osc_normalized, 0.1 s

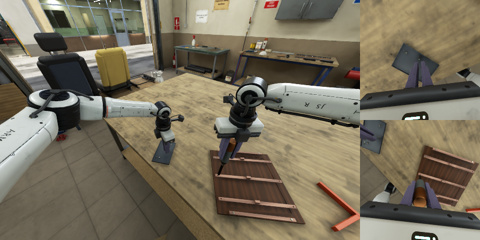R 460 -103 940, 0 0 -100, 25 -97 0, 30. L 542 169 797, 0 0 -100, -77 -64 0, 9. Base. Camera 154 17 1330, 77 15 -62, 20 -98 0

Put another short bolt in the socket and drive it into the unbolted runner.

[0.000, 0.000, 0.000, 0.000, 0.000, 0.000, 1.00, 0.008, -0.005, -0.029, 0.000, 0.000, 0.000, 0.85, 0.000, 0.000, 0.000]
